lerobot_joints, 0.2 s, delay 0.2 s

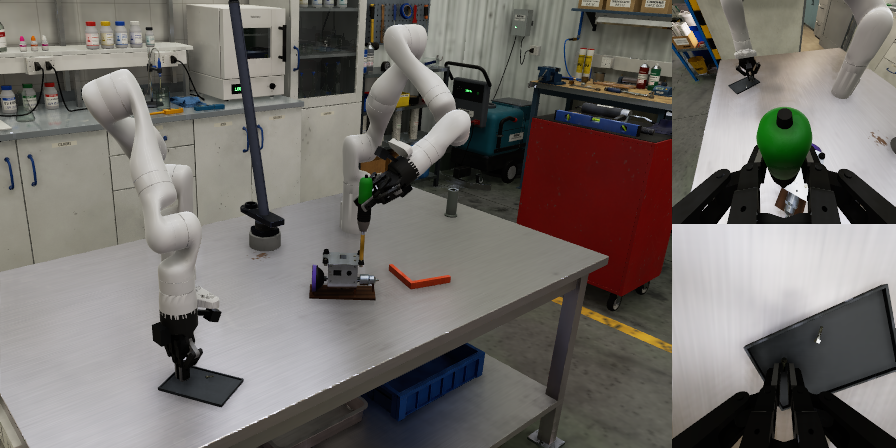R joints -44 49 -29 96 33 43 95, 502 -545 28, 0 0 -100, 99 10 0, 8. L joints 11 31 3 98 -61 74 -54, 453 6 281, -21 -81 -55, -97 25 1, 34. Camera 1560 -1043 804, -71 61 -36, 64 77 4
{"right_j1.pos": -44.2, "right_j2.pos": 49.3, "right_j3.pos": -29.5, "right_j4.pos": 96.2, "right_j5.pos": 33.0, "right_j6.pos": 43.3, "right_j7.pos": 94.8, "right_grip.pos": 9, "left_j1.pos": 11.2, "left_j2.pos": 30.7, "left_j3.pos": 2.9, "left_j4.pos": 97.6, "left_j5.pos": -60.7, "left_j6.pos": 74.5, "left_j7.pos": -54.3, "left_grip.pos": 40}

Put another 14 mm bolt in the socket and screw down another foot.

{"right_j1.pos": -44.2, "right_j2.pos": 49.3, "right_j3.pos": -29.4, "right_j4.pos": 96.4, "right_j5.pos": 33.1, "right_j6.pos": 43.0, "right_j7.pos": 94.6, "right_grip.pos": 0, "left_j1.pos": 11.3, "left_j2.pos": 30.8, "left_j3.pos": 2.9, "left_j4.pos": 97.9, "left_j5.pos": -60.7, "left_j6.pos": 74.0, "left_j7.pos": -53.9, "left_grip.pos": 0}
